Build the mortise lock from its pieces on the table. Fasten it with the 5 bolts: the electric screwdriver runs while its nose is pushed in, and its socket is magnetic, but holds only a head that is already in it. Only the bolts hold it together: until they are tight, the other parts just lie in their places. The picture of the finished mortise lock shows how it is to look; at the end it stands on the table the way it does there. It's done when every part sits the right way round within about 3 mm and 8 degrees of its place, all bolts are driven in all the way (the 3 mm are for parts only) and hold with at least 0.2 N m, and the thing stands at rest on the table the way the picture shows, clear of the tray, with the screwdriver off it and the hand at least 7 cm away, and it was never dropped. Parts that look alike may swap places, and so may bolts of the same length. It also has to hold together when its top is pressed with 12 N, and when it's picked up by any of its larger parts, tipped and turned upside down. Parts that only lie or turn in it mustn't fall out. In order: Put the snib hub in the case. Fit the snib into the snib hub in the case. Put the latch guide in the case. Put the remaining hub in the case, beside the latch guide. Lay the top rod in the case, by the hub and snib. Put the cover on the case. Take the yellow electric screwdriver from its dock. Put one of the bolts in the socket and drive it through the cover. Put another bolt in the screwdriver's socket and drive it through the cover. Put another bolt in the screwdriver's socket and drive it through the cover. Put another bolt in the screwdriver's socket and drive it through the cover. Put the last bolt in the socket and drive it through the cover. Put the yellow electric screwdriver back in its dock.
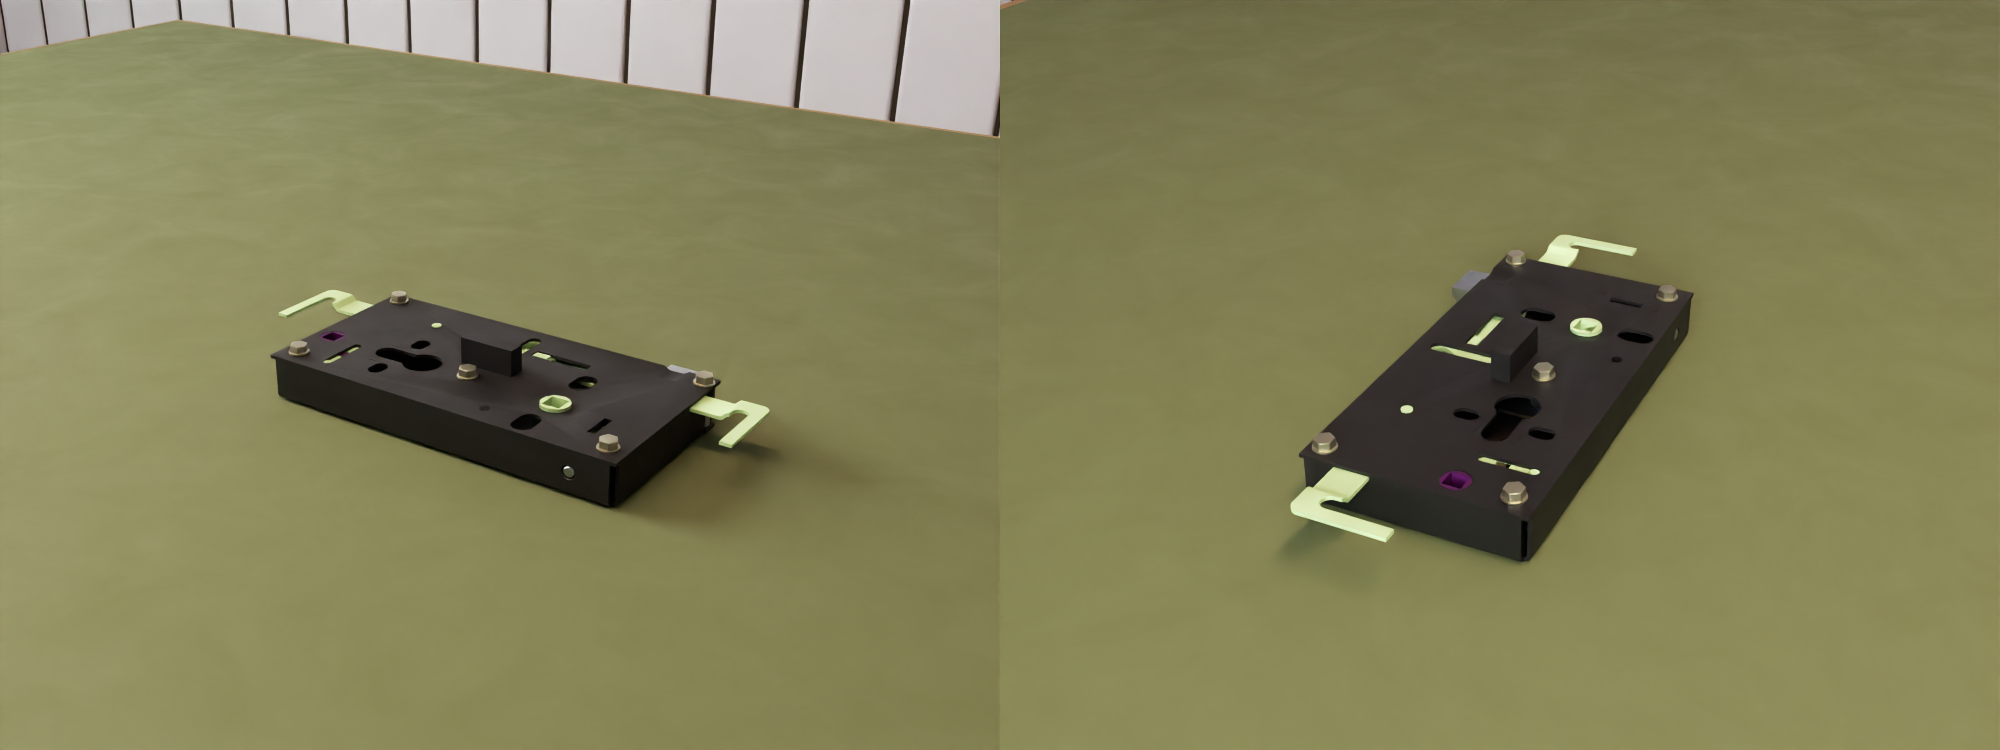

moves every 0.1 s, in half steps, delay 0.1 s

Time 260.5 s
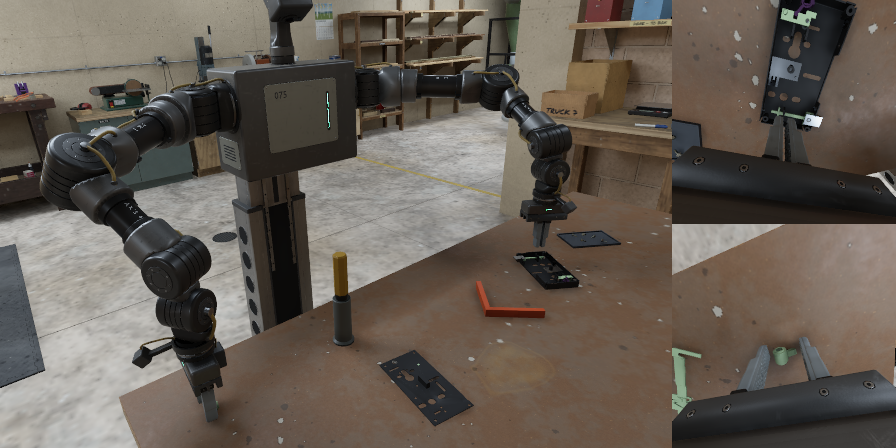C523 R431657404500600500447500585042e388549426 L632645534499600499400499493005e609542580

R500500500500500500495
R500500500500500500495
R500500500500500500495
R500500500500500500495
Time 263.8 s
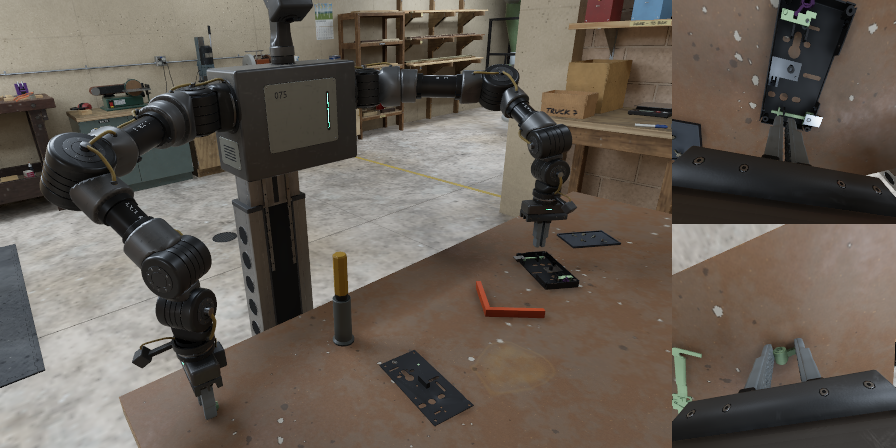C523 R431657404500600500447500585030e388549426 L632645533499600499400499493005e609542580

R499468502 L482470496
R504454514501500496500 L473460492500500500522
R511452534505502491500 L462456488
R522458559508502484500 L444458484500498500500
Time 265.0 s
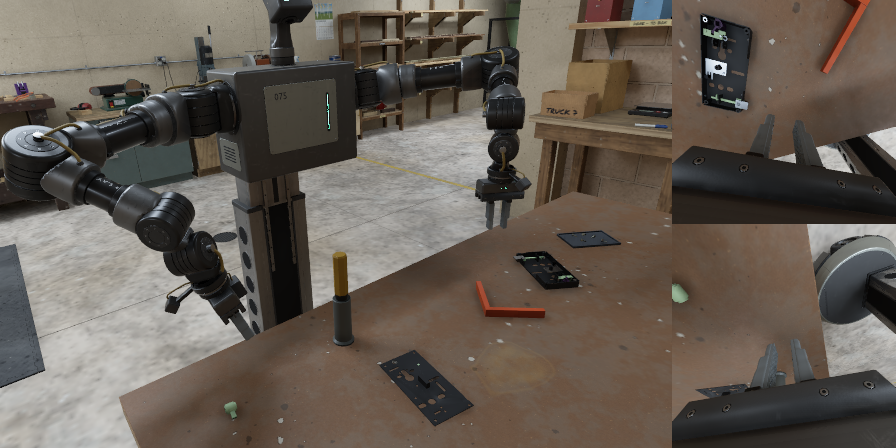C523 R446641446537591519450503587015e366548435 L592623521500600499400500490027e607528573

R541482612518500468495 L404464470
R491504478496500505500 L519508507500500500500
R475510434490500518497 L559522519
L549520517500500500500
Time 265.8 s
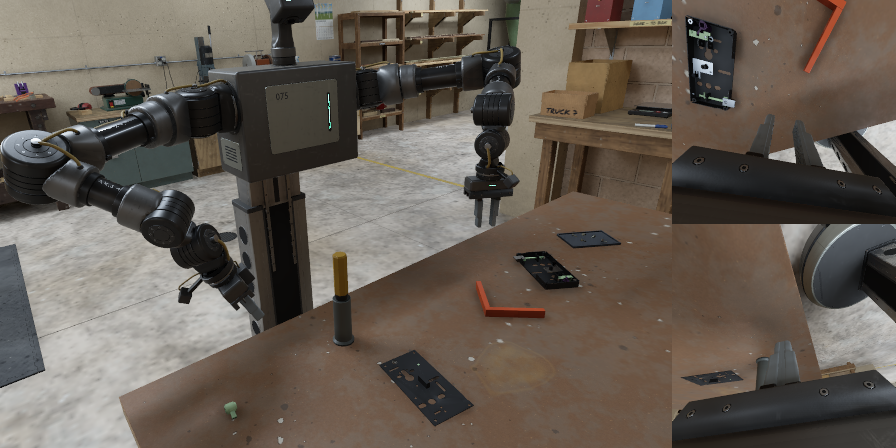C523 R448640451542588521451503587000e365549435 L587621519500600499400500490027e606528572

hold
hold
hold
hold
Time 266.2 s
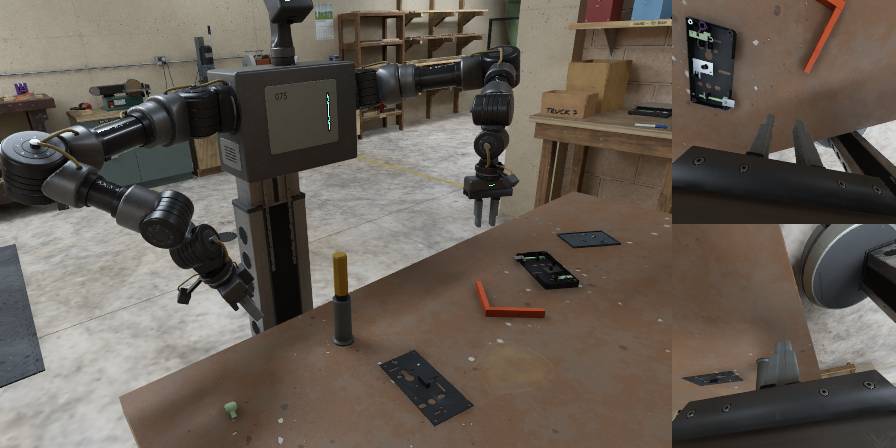C523 R449640451542589521451503587000e365549435 L588622519500600499401500490027e606528572

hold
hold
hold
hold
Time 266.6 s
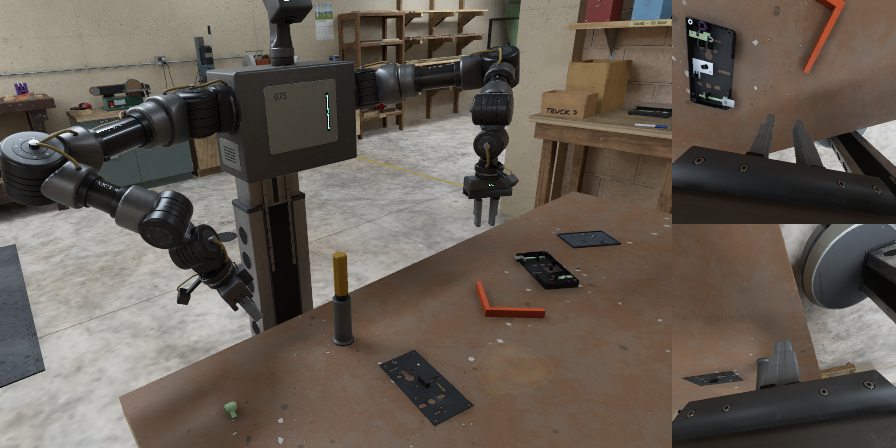C523 R448640451542589521451503587000e365549435 L588622519500600499401500490027e606528572

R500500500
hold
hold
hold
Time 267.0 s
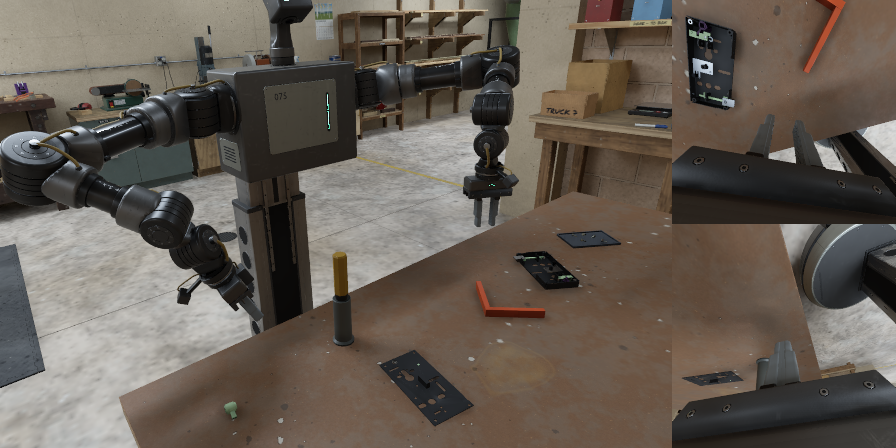C523 R448640451542589521451503587000e365549435 L588621519500600499401500490027e606528572

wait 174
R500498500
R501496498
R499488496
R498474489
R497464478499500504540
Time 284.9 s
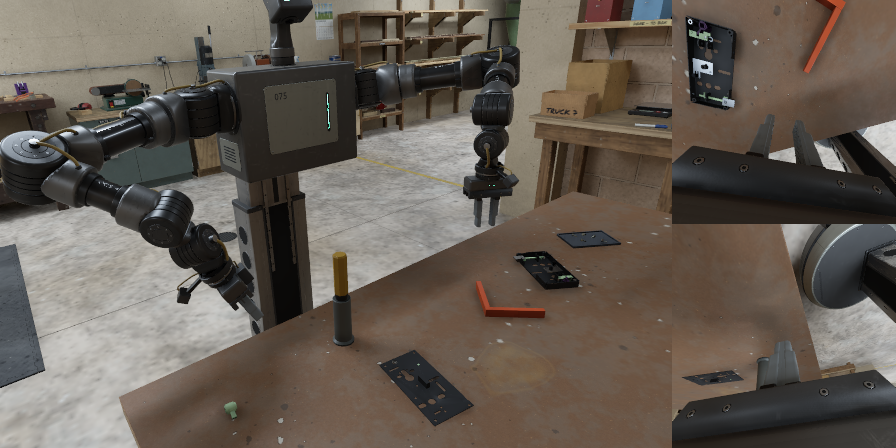C523 R448638451542589521451503587000e364548436 L588622519500600499401500490027e606528572

R493472453494500511540e512472491
R489486428491498518540
R487506406489498524538
R484520395486500527500 L500502500
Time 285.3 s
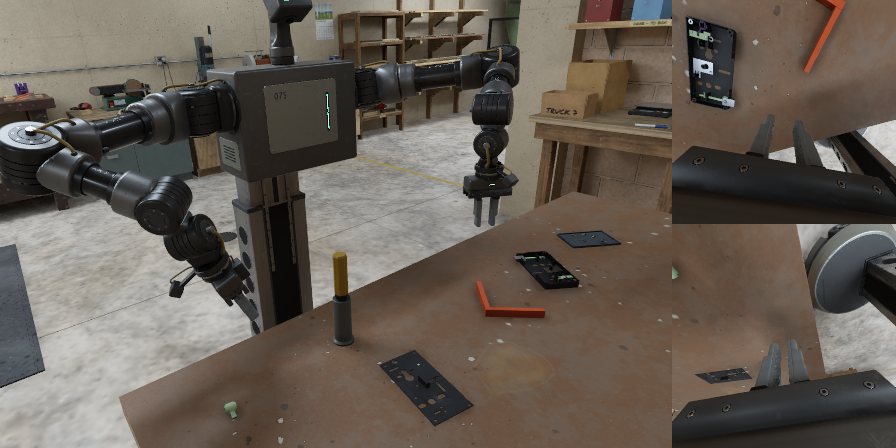C523 R447634440534592517450502587026e369543433 L588621519500600499401500490027e606528572

R483524394486500529500
R482524400486500529500
R481524398486498529500
R483528394484498528500e579494475
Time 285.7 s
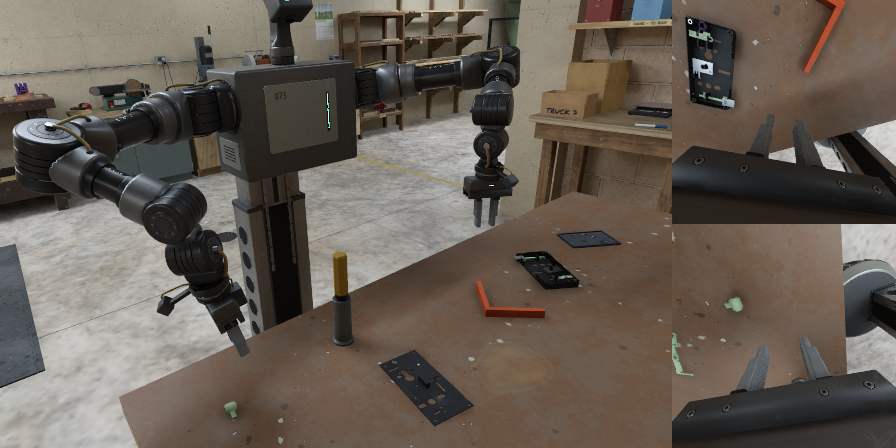C523 R443639419516598509450501586043e382542428 L588622519500600499400500490027e606528572

R485532405487500525500 Le498496499
R488536426490500518500
R491538454494500511500
R494540476
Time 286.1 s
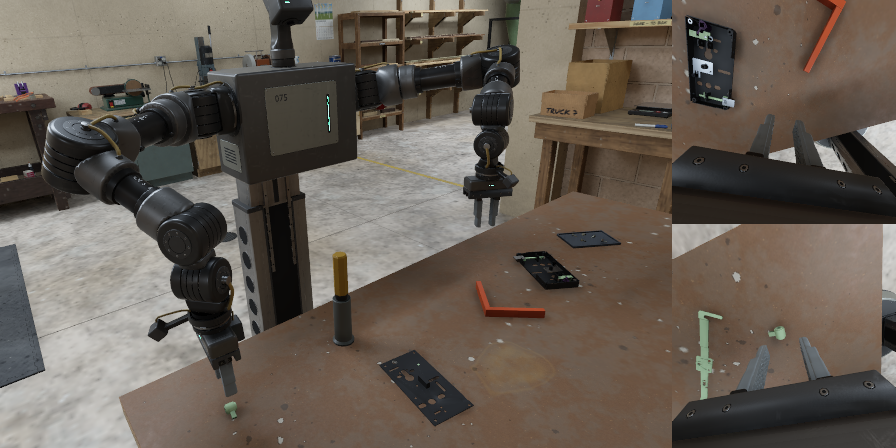C523 R441645402501600501449500586043e394543424 L588622519500600499400500490027e606528572

R495528490497500501500
R500514494
R501506498
hold
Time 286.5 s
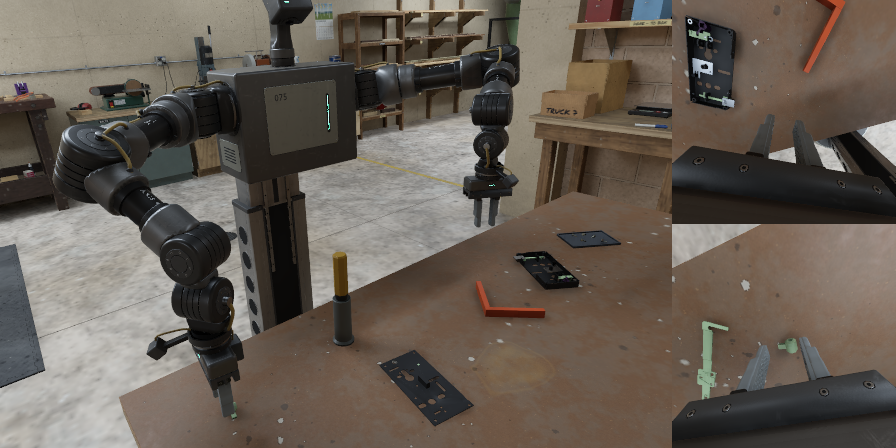C523 R440650399500600500449500586043e396546424 L588622519500600499400500490027e606528572

hold
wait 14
R499500502
R501506504
R500514506
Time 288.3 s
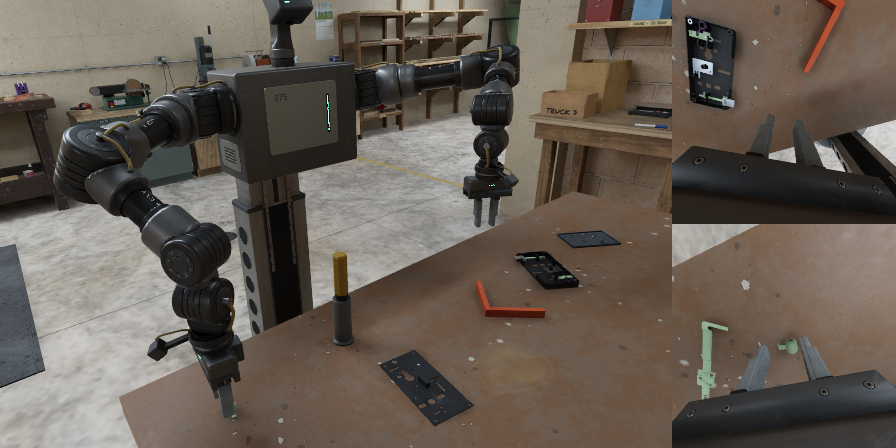C523 R440650400500600500449500586043e396546424 L588622519500600499400500490027e606528572

R500522506
R501524504
R501522503
R500518500
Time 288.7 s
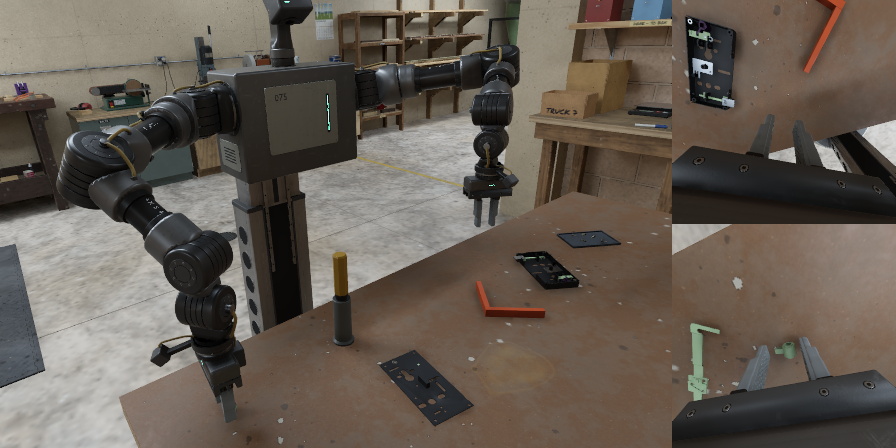C523 R440655400500600500449500586043e397549424 L588622519500600499400500490027e606528572

R500514500
hold
R500504500
hold
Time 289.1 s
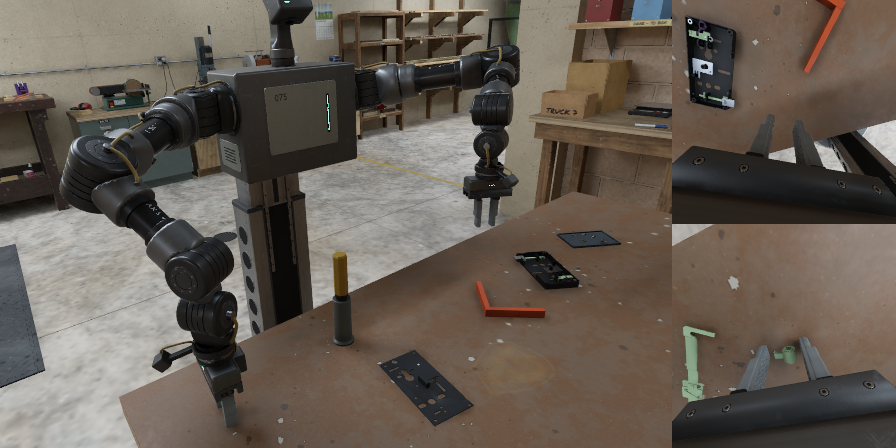C523 R440657400500600500449500586043e397550424 L588622519500600499400500490027e606528572

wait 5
R500498500500502500495
hold
hold
R500500500500500500495
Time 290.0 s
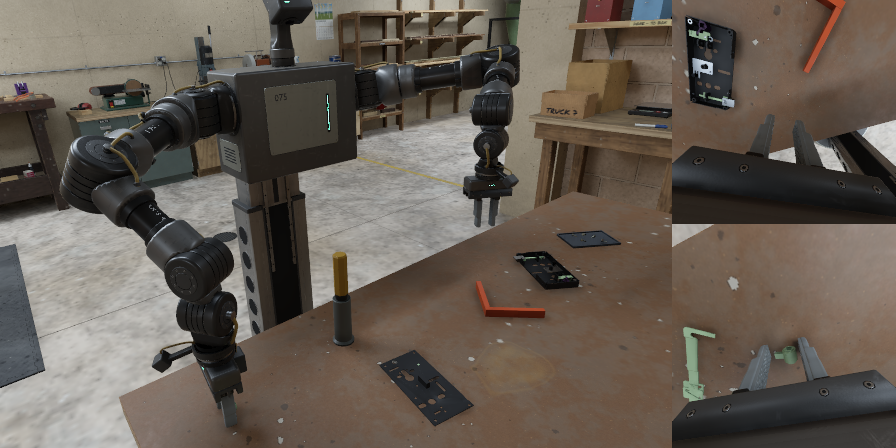C523 R440657400500600500450500587038e397550424 L588622519500600499400500490027e606528572

hold
R499500502500500500495
hold
R500500500500500500495
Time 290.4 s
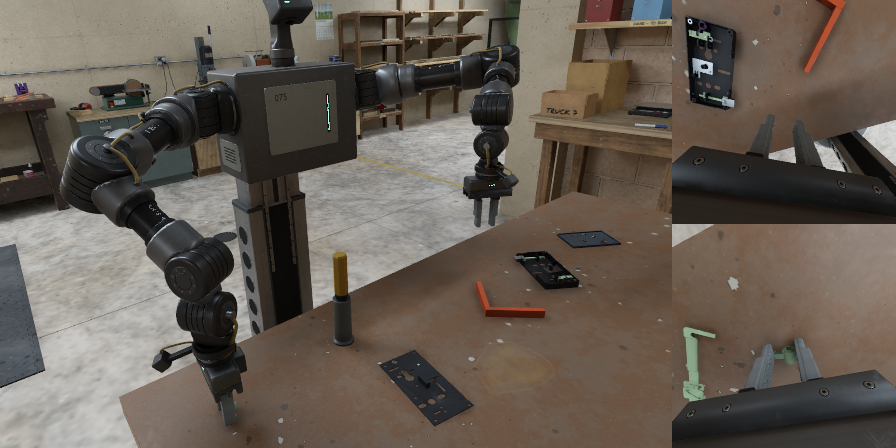C523 R440657400500600500450500587030e397550424 L588622519500600499400500490027e606528572

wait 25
R500498500 L498498499
R500494500 L492496499500496500500
R499484502 L479492495500490500500
R501466503 L459486490500484500500
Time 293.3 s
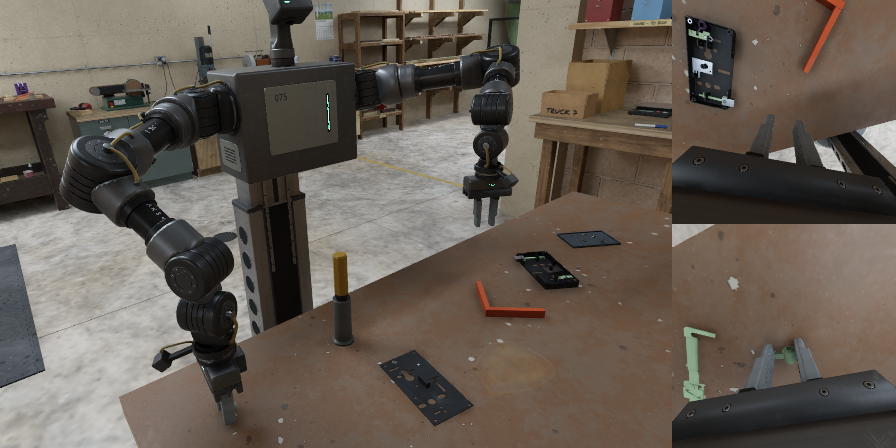C523 R440656400500600500450500587029e397550424 L587621519500600499401500489027e606528572

R504452512501500498500 L438478484500474500500
R510448531505500493500 L416472481500464500500e476464443
R516450557509500486500 L404468477500460500500
R524456581512500477500 L407466475502462501500e463460432
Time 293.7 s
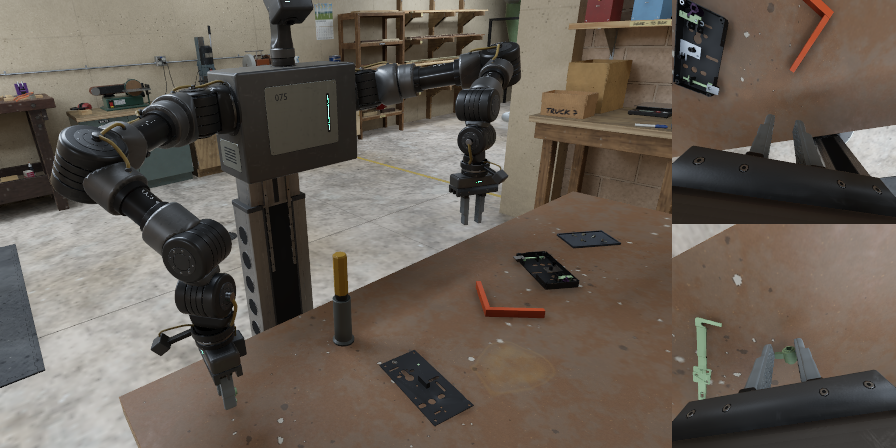C523 R442647405503600501450500586029e391543425 L573617516501600499405500469027e602522561

R526462599514500473500 L407470475502462501500
R530460606514502471500 L405468475500460500500
R533458609517502470500 L407474475500460500500
R531460611517500470500 L420490480501466503500
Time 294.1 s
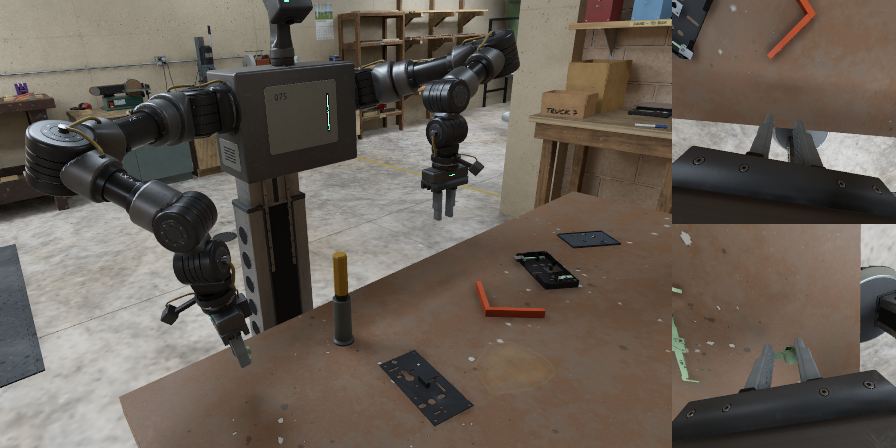C523 R447639424521597510451502587029e377543429 L554610510501600500417501444027e593517547

R533460611517500470500 L440504485501478503500
R535460610517502470500 L465518492500488500500
R535458610517502470500 L482520496500496500500
R533456609517500470500e460508522 L494516500
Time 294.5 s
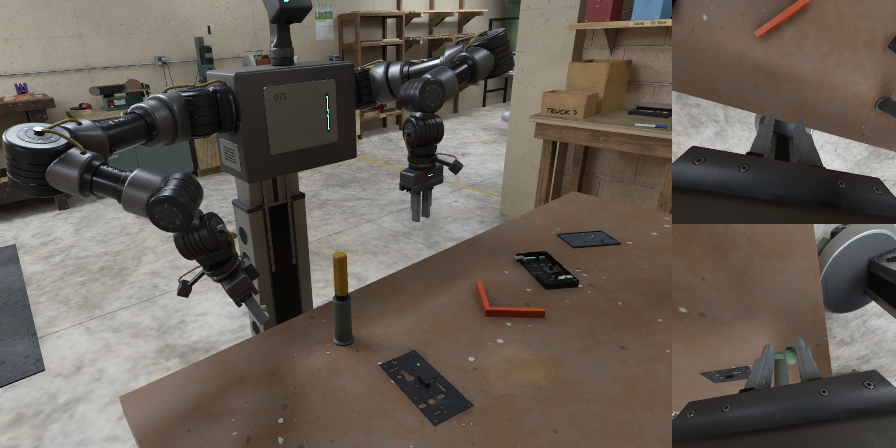C523 R454631446540589520452502588029e368545434 L543612507501600500426501433027e588519539

R533458609518500468500 L497508501
R535460606518500468500
R540466597517502470500 L500502500
R552474576514502473500e510524495
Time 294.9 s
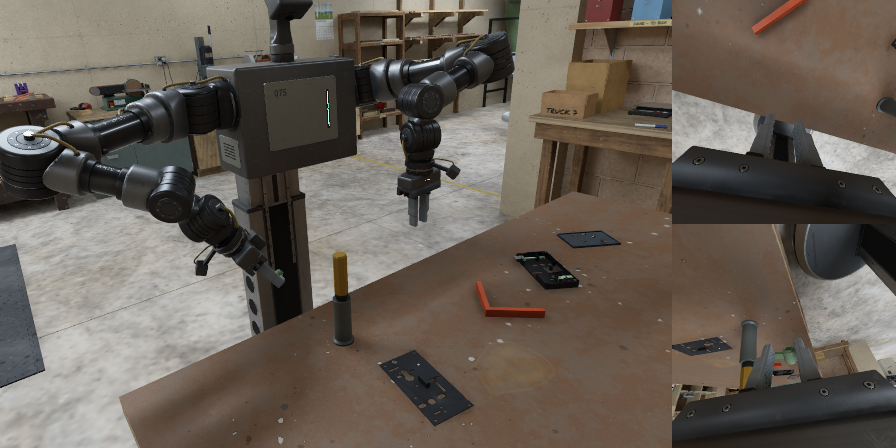C523 R460622468558576529452502588029e363548437 L542613508500600501426501433027e588520538

R570486561514500473500
R591496549514500471500
R605500546518502468500
R610502541518502468500e579572479
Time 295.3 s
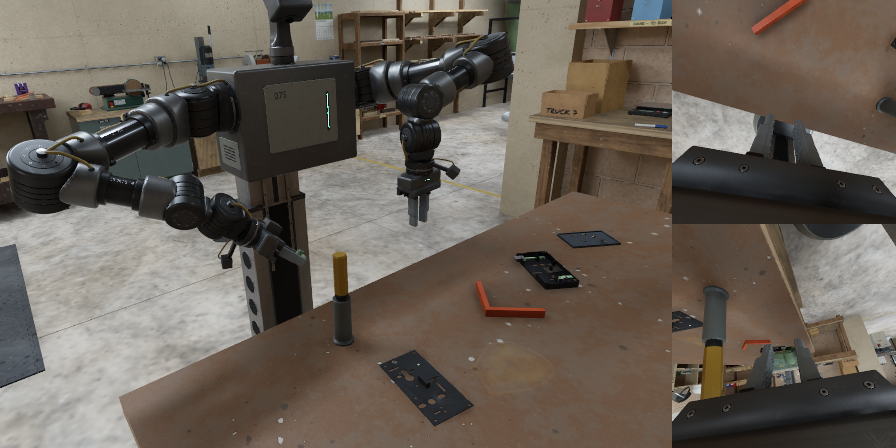C523 R475620480571561536453502588029e373558433 L542613507500600500426500433027e588520538

R612502542518502468500
R613504540516502467500
R611504540516502467500e587586506
R611504540518500468500
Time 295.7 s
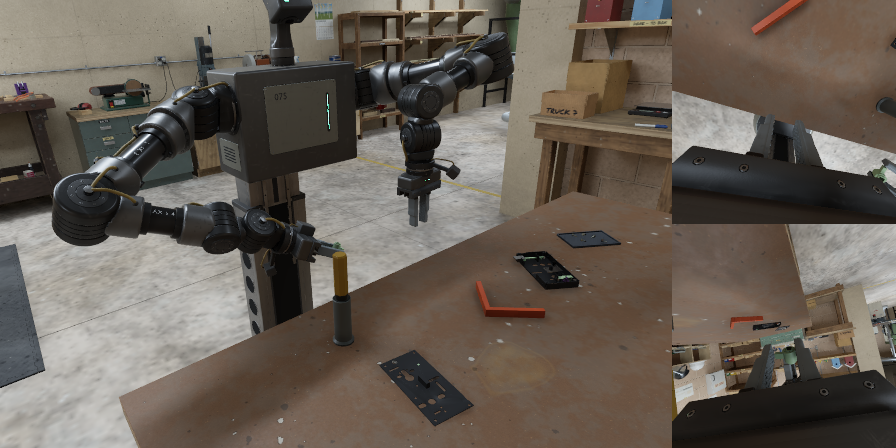C523 R498620488582540541454502589029e390574431 L542613507500600500426501433027e588520538

R609504539518500468500
R610504537518502468500
R608504536515502469500e590582540
R606502538514502471500
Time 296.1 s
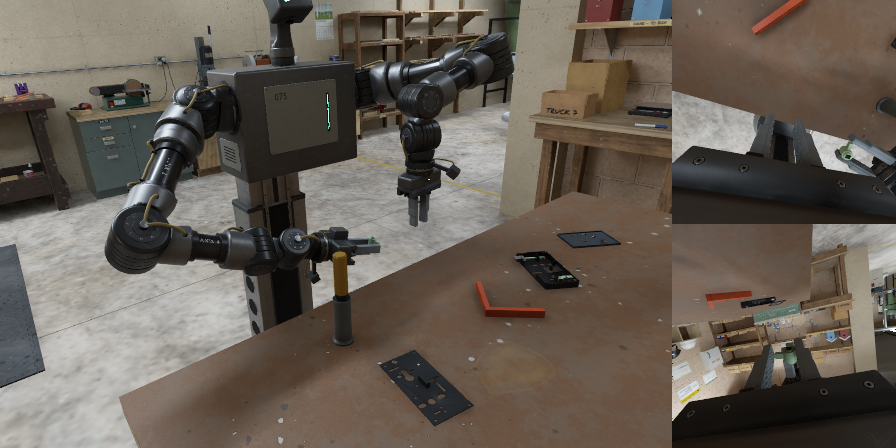C523 R520621496588516545454500589029e408590437 L542613507500600500426501433027e588520538

R595502538512502479500
R581502535507502487500
R568502530503502492500
R556502526
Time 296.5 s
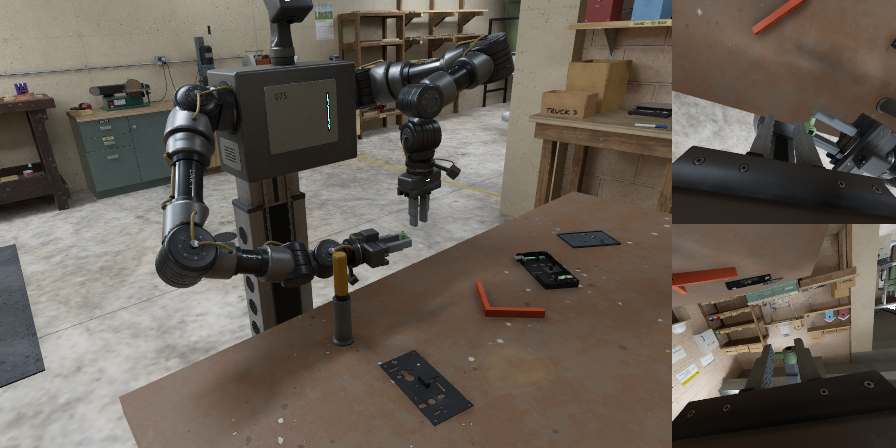C523 R538621503589501545455500589029e424600445 L542613507500600500426501433027e588520538

R541502521e546506514
R525500513
R513500507
hold
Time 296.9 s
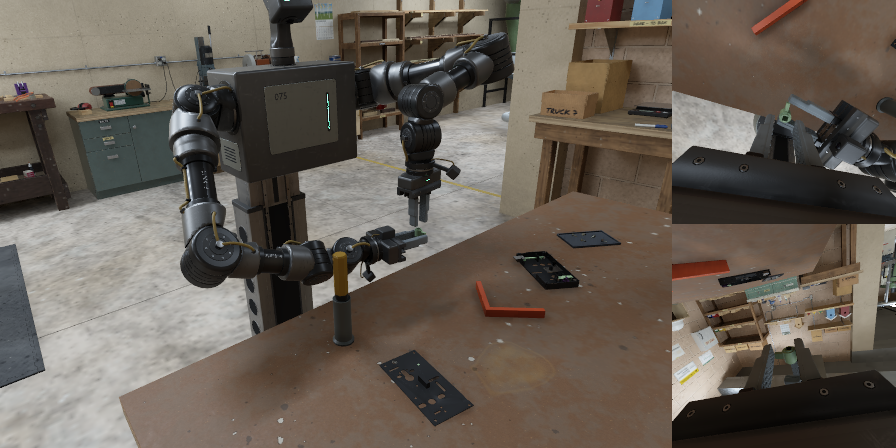C523 R545621507589500545455500589029e430601447 L542613507500600500426500433027e588520538

hold
hold
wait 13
L502504501
L502508501
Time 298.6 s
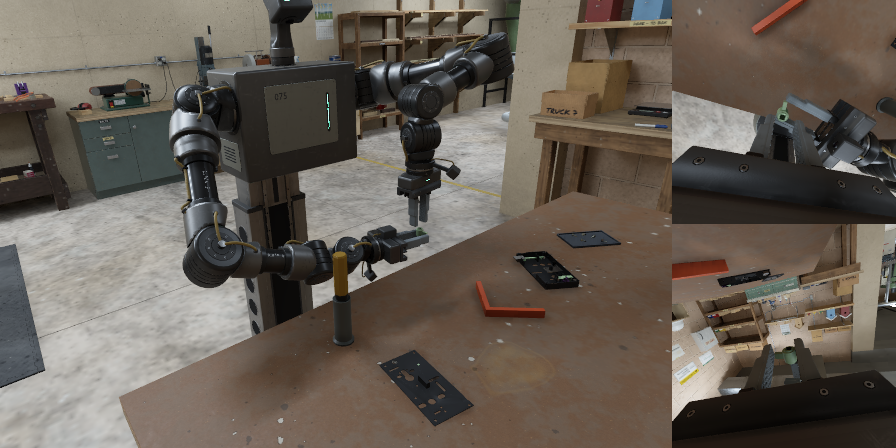C523 R545621507589500545455501589029e430601447 L542613507500600500426500433027e588520538

L504514499
L504518499498500499500
L504518499
L502516501
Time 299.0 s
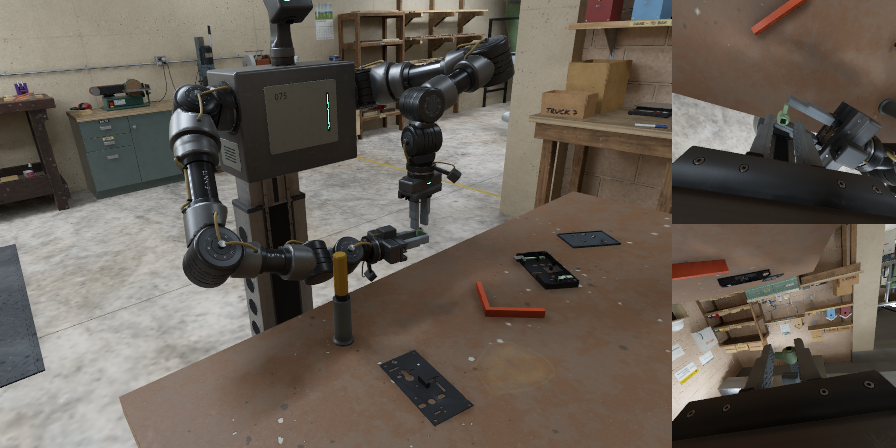C523 R545621507589500545455501589029e430601447 L543616507501600500426500433027e589523538

L500510500
hold
hold
hold
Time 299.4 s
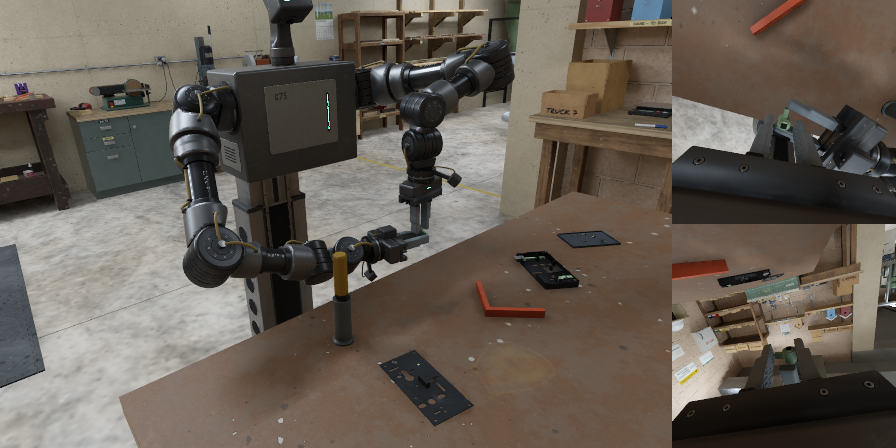C523 R545621507589500545455501589029e430601447 L543618507501600500426500433027e589524538

hold
hold
hold
L500500500500500500473
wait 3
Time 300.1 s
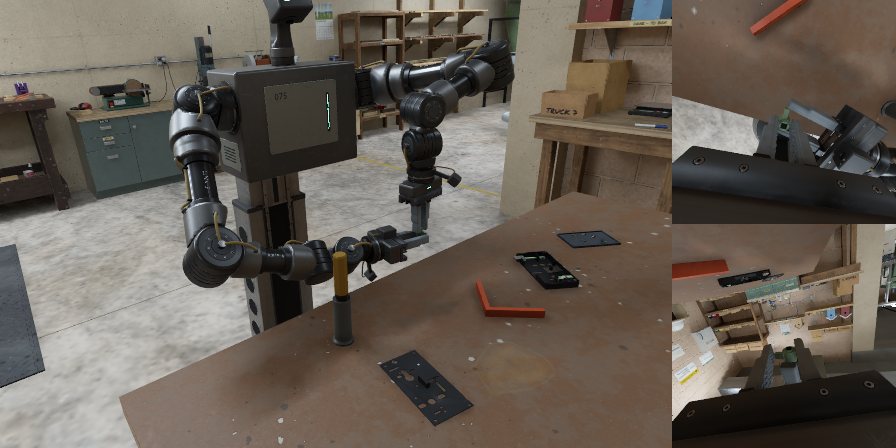C523 R545621507589500545455501589029e430601447 L543618507501600500426500433017e589524538

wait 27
R499500502500500500515
R499500502500500500511
hold
R500500500
hold
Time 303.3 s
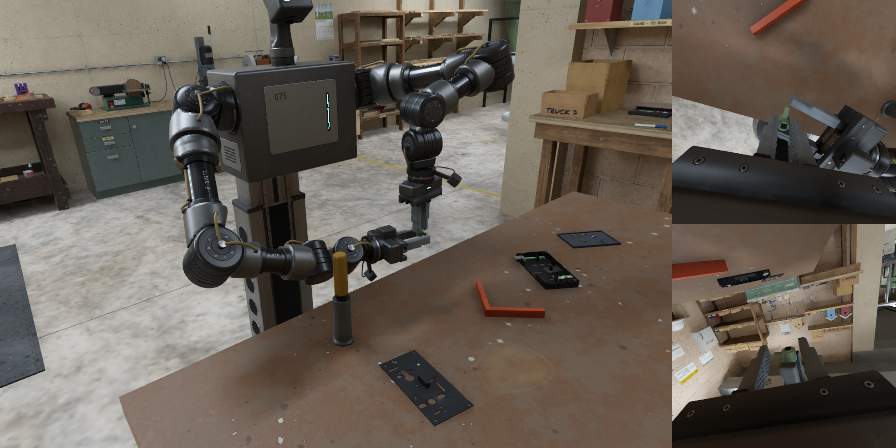C523 R545621507589500545455500589040e430601447 L543618507501600500426500433017e589524538

hold
R496500499
R482500491
R466498483
R451498476
R442498471
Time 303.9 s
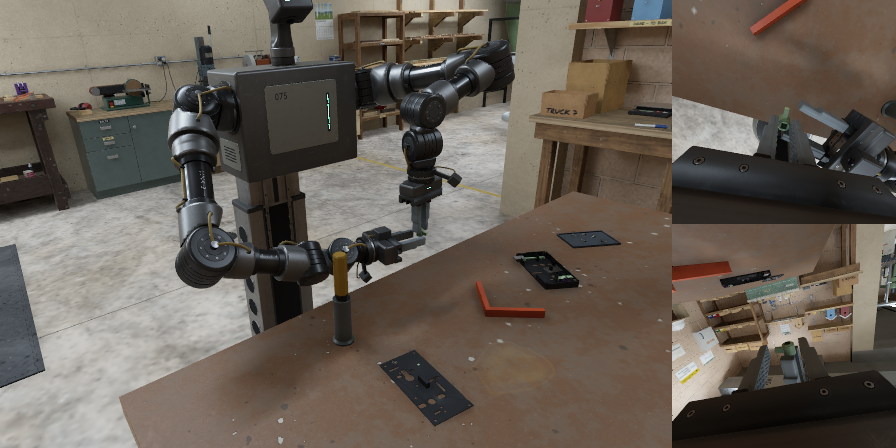C523 R540621504589500545455500589040e424600445 L543618507501600500426500433017e589524538

R452500479499500502500 L504502501500496500500
R466502488497500508500 L513504505500488500500e507496511
R457504491491498518500 L541510510500468500500
R434506489486498527500 L565514515500448500500
